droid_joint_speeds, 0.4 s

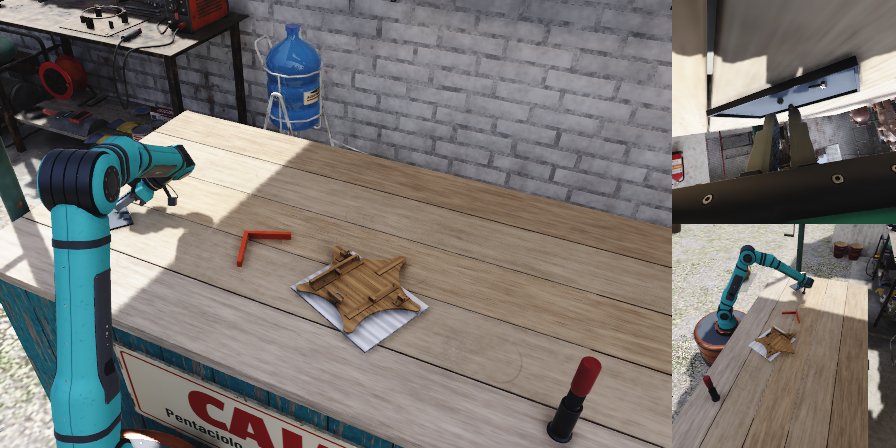R joints -22 22 99 54 81 -123, 668 430 793, -45 68 -58, -83 -55 0, 11. Base. Camera -267 -667 1732, 73 32 -61, 41 -91 2

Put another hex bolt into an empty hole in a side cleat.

[-0.01, 0.03, 0.02, 0.01, -0.01, -0.04, 0.90, 0.000, 0.000, 0.000]
